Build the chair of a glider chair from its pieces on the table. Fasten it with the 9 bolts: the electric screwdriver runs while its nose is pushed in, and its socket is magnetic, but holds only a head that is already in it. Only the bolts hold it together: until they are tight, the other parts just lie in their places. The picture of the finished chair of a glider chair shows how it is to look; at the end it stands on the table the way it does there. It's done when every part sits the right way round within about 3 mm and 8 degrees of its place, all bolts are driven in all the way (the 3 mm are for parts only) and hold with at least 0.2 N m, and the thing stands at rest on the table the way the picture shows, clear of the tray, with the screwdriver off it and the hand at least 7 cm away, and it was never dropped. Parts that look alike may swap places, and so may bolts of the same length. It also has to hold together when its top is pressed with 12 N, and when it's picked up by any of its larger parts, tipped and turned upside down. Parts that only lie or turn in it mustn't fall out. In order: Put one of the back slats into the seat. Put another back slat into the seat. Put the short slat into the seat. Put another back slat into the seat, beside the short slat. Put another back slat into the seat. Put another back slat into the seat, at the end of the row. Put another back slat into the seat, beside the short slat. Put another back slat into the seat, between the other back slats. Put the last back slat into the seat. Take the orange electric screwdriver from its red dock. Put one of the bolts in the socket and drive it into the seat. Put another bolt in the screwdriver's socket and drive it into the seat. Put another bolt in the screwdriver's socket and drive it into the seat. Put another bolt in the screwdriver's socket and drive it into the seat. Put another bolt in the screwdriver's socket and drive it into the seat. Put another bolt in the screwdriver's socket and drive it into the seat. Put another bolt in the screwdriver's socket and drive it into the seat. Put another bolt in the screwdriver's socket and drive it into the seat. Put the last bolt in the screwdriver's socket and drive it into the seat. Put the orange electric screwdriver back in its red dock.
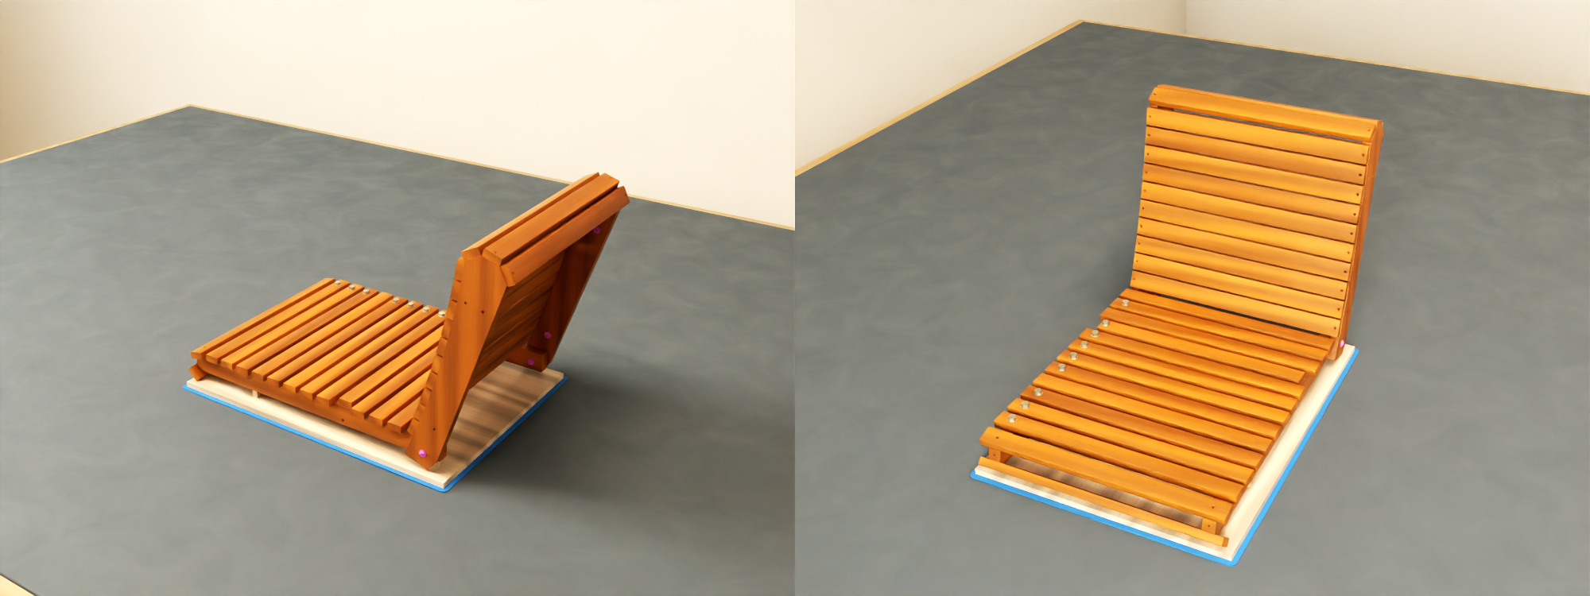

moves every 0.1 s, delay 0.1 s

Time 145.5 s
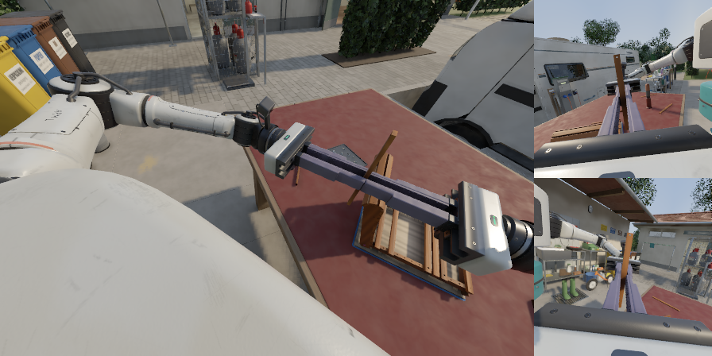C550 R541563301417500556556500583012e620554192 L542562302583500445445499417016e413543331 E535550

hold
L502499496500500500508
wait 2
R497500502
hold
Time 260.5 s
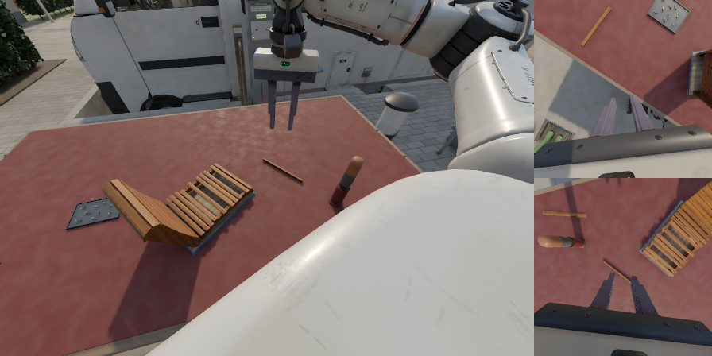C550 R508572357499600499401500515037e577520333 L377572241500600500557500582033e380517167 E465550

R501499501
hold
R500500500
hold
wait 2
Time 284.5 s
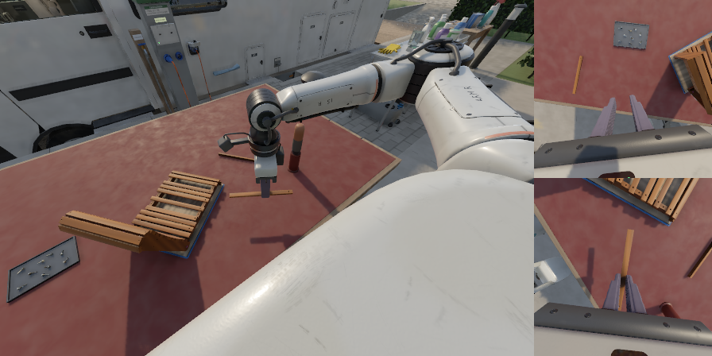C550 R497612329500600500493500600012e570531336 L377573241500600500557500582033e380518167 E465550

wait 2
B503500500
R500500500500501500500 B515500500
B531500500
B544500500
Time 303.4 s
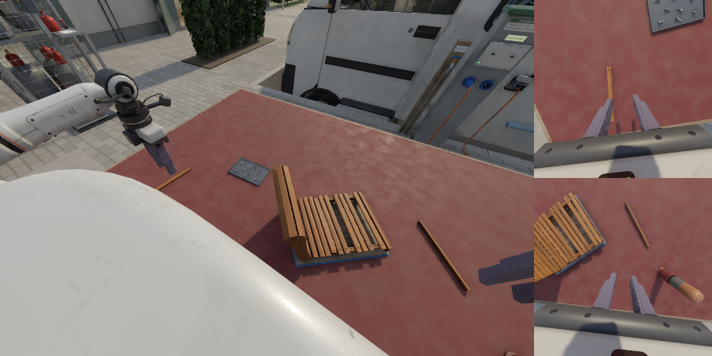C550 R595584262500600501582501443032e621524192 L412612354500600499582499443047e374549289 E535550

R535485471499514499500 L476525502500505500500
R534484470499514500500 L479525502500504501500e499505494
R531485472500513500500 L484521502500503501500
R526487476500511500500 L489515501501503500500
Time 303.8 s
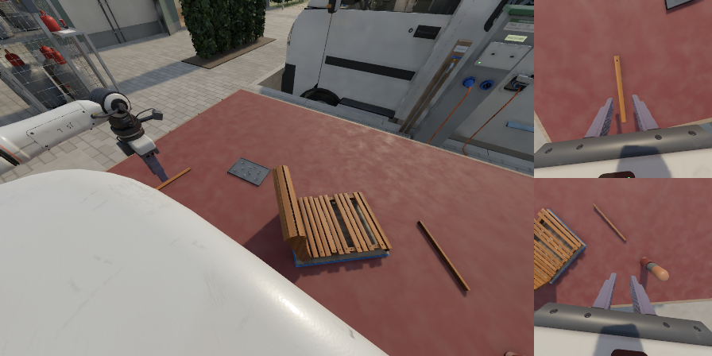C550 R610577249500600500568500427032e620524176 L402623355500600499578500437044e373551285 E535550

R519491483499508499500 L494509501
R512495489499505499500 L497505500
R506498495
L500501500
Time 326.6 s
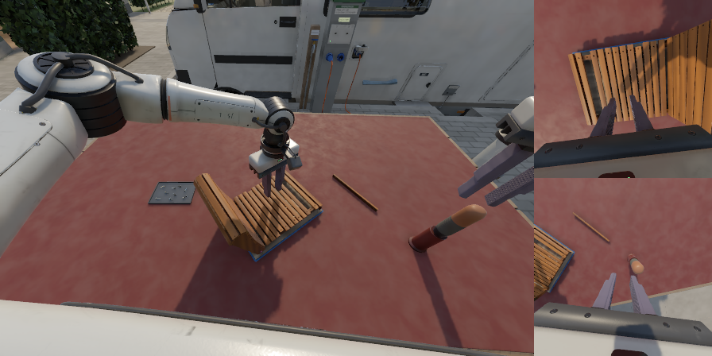C550 R594573305500600500593500463032e632526244 L496618336499600500423500436033e431529305 E502550

hold
hold
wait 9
R500500500500500500503
R499502501500499500500 L500498500
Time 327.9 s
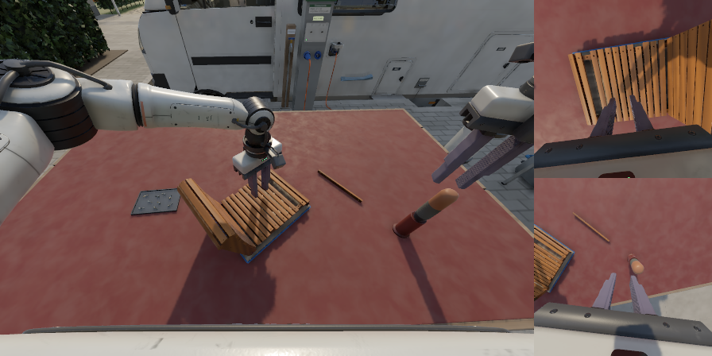C550 R591573308500600500594500466032e632526249 L492618335499600500425500433033e428529302 E500550

R497506502501497499492 L500497500
R493513503502493498500 L500493501
R488519505503489496481 L499489501
R485524507503486495500 L496486502500498500500
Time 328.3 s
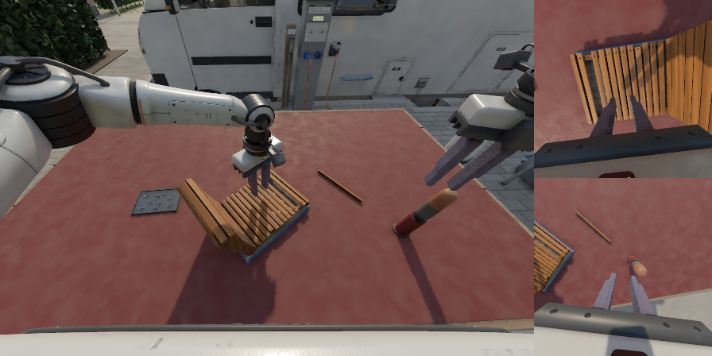C550 R589577309502600502596498473021e631526250 L492616336500600500426500433033e428528302 E500550

R483527509504484494493 L492484503500494500500
R482528510504484494500e494499514 L485482506500486500500
R482527509503484494500 L477481508500479500500e483487495
R481525510503483493500 L469481508499473500500
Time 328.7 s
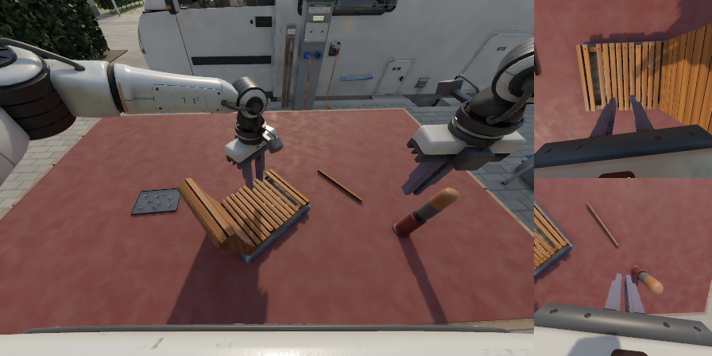C550 R582588313511599509599490496009e629526255 L487608338500600501436500423033e424523301 E500550

R481526510503483493491 L463480507499469500500
R481528509503483493500 L460482503500467500500
R482527509502484493500 L461482500500467500500
R482527509502484492500 L460483496500467500500
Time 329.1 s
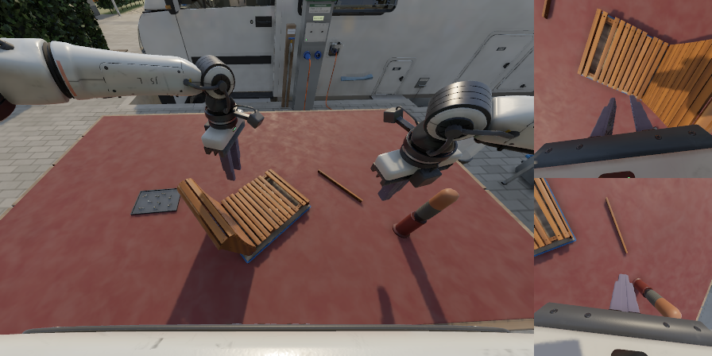C550 R573602318519597516594477524000e623528268 L469599340500600500484500401033e409517296 E500550

R483527510502484492500 L459483494500467500500e470485482
R483528509501484492500 L460483493499467500500
R485529508501484492500 L461483492499467500500
R486529508501485491500 L460485490499467501500
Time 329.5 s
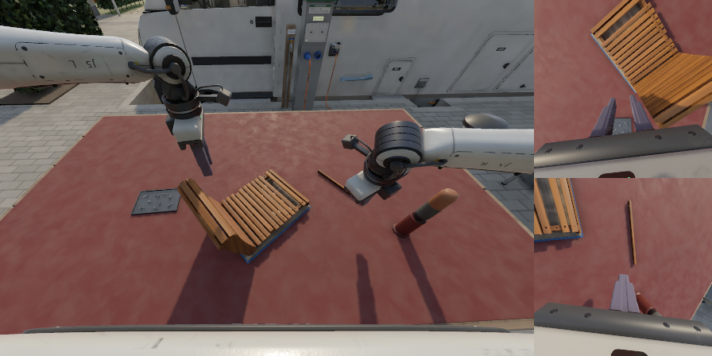C550 R566613322526594523584467543000e617530277 L454593337501600500528500404033e399513289 E500550

R488528507500486491500 L461486488500467501500
R491525505500488493500 L461485486500467501500
R494520503500491495500 L461484485499467500500
R497513502 L462484484499467500500e476495472
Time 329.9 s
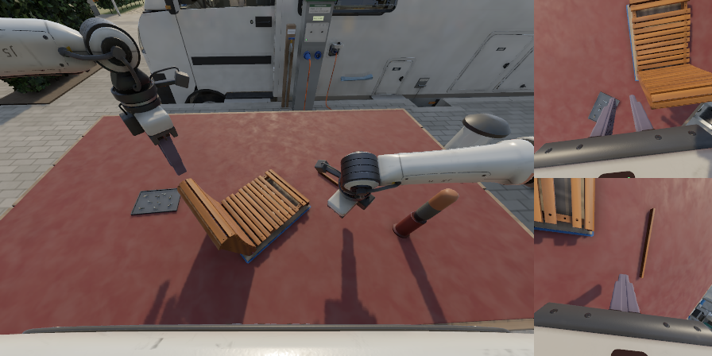C550 R562625324533590529568457559000e606537287 L434585331500600500575500434033e383510275 E500550

R499507501500498499500 L464485483499467500500
L465485481500467501500
L465486479500467501500
L466486477499467500500
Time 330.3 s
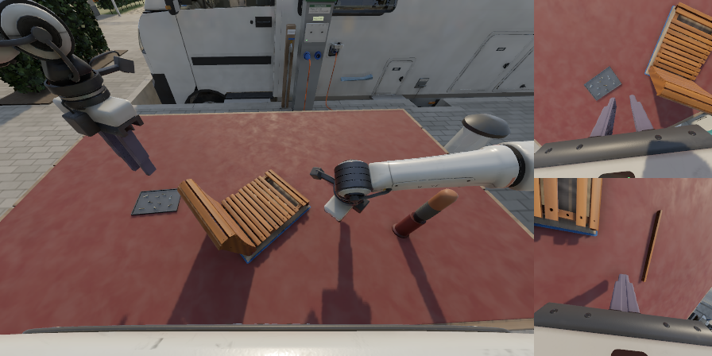C550 R561627325533590529567456560000e606538287 L420580324500600501596500472033e376510265 E500550

L468486475499467500500
L473488474499470501500e485508470
L478490475499474501500
R500500500 L485492480499481501500
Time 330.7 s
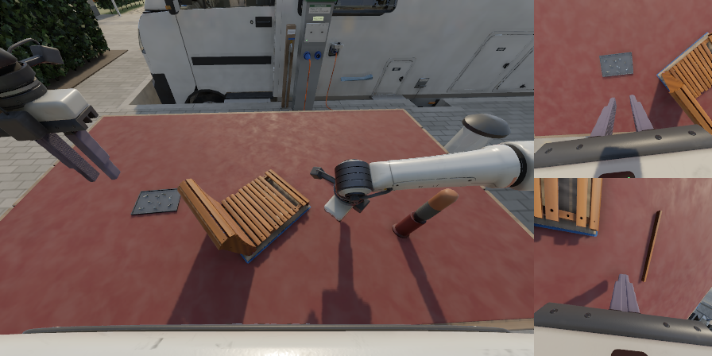C550 R561627325533590529567456560000e606537287 L407574312500600500597500523033e366515248 E500550

L491495487499488500500
L496498494499494500500
hold
L500500500500500501500
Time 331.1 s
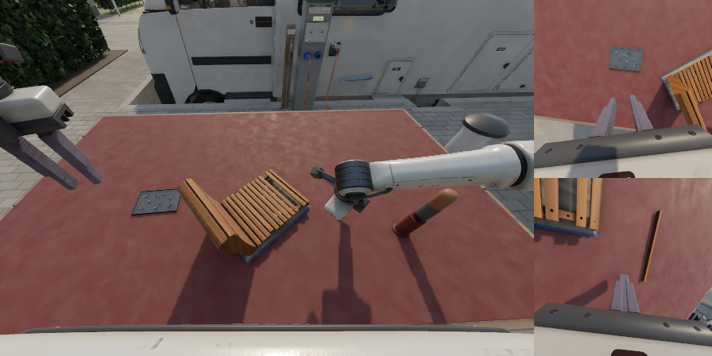C550 R561627325533590529567456560000e606537287 L404572308500600500594500535033e364517245 E500550

hold
hold
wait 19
R500498501500500501514
R500495503498500502509
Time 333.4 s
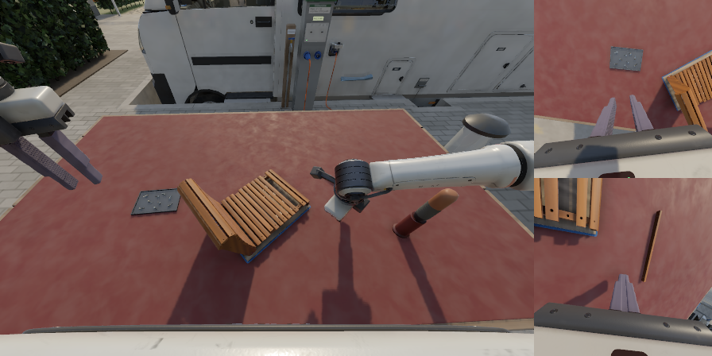C550 R561627325533590529567456560000e606537287 L404572308500600500594500534033e364517245 E500550

R500492509496500505529
R500490518493501508500
R500492528490501511532
R500498536489501513500
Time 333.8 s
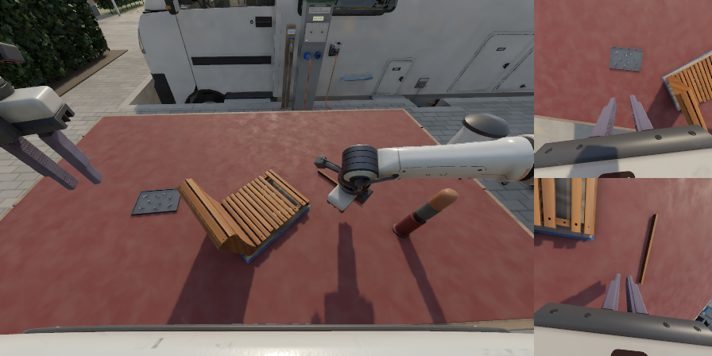C550 R561624329526594524570465562014e608535286 L404572308500600500594500534033e364517245 E500550

R501506538489501514534
R501513535489500513500
R500516529491500511500
R500516520494500507500
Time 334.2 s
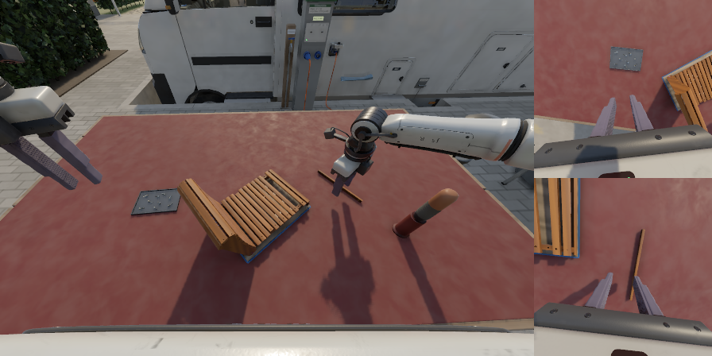C550 R561626344507600506576490565048e605538288 L404572308500600500594500534033e364517245 E500550

R500514511497500504500
R500510504
R499505501
R498501499
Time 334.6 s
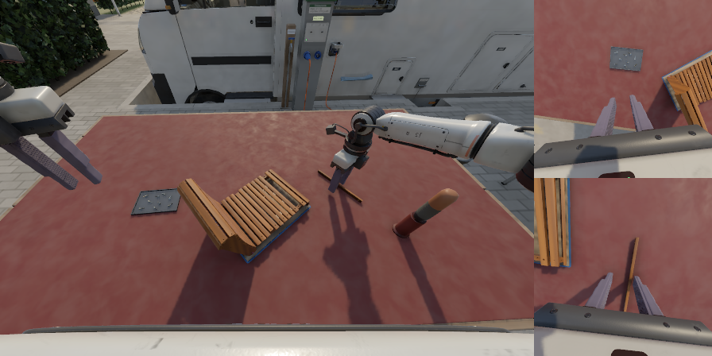C550 R561631350499600499576501565048e601542291 L404572308500600500594500534033e364517245 E500550

R497500497
R497499497
R496499496
R496499496
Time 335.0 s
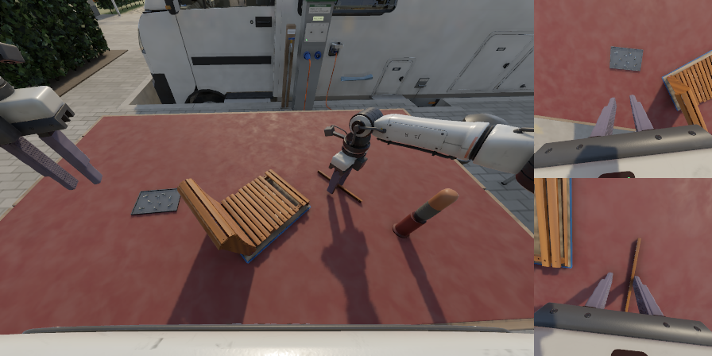C550 R560632349500600500576500565048e601542291 L404572308500600500594500534033e364517245 E500550

R496500497
R497500498
R498499498
R499498499
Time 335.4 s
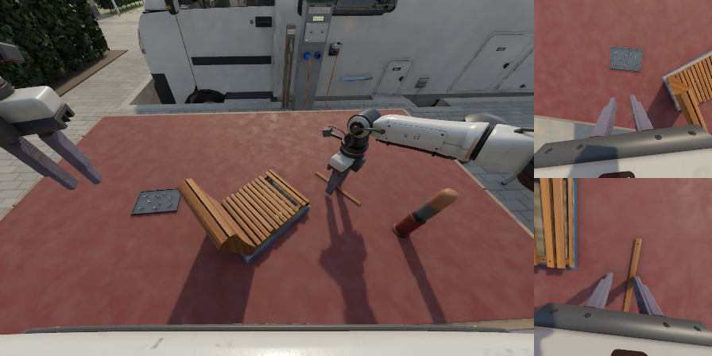C550 R558631348500600500576500565048e601542291 L404572308500600500594500534033e364517245 E500550

R502496500500500500496
R507494499
R512493498500500500492
R515494499 L500500500
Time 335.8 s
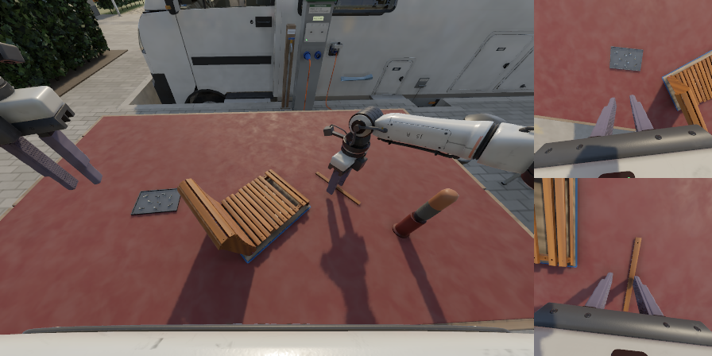C550 R560630347500600500576500565048e602541290 L404572308500600500594500534033e365517245 E500550

R515495500
R511497500
R507499499
hold
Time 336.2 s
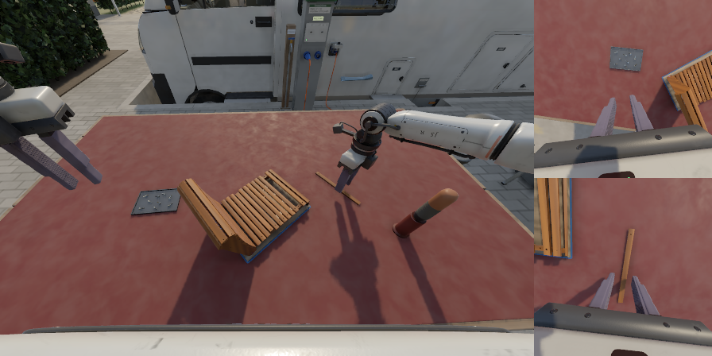C550 R565628347500600500576500565040e605540287 L404572308500600500594500534033e364517245 E500550

hold
hold
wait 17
R500501501500500500497
R499502501
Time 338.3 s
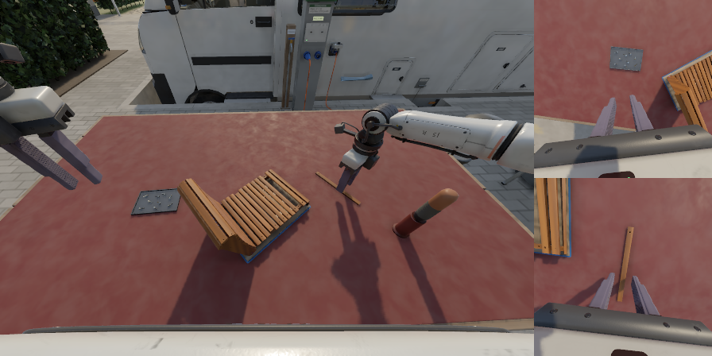C550 R566628347500600500576500565040e606540287 L404572308500600500594500534033e364517245 E500550

R498505502500500500489
R498508503
R497510504
R498510503500500500497
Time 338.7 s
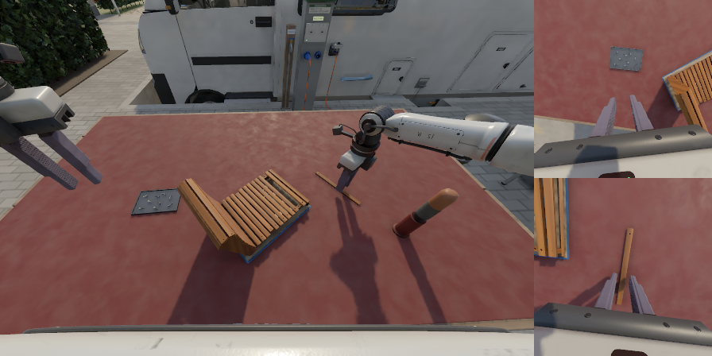C550 R565630348500600500576500565029e605541288 L404572308500600500594500534033e364517245 E500550

R499508502
R499505501
hold
R500501500
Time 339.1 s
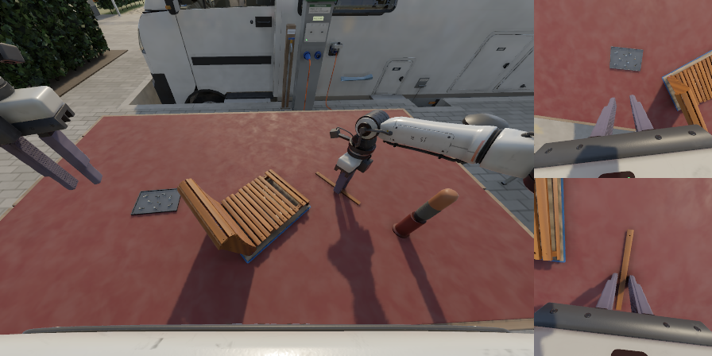C550 R565633349500600500576500565026e603543289 L404572308500600500594500534033e364517245 E500550

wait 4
R500500500500500500484
hold
hold
hold
R500500500500500500497
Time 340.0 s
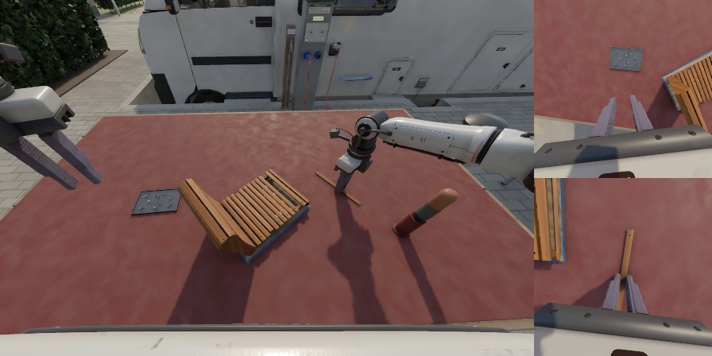C550 R565633349500600500576500565012e603543289 L404572308500600500594500534033e364517245 E500550

hold
R500500500500500500497
R500500500500500500497
R500500500500500500497
R500500500500500500497
R500500500500500500505
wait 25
R500499500
R500498500
R500495500500498500500
R499490500500494500500
R497485500500489500500
